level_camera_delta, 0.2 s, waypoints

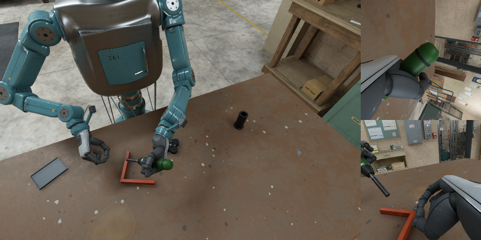R -248 660 323, 77 61 -18, -11 -14 -98, 0, tips 17 40 105, 21 52 108, 7 45 63. L -105 518 217, -63 -42 -66, -15 -76 63, 0, tips 35 -64 102, 20 -38 67, 5 -38 66. Base. Camera 744, 2 79 61, 100 -3 0

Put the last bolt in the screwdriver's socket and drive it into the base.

R510499503500513486501t501504498i500495497m500500500 L500500500500500500500t499499499i502492491m501491492 B500500500
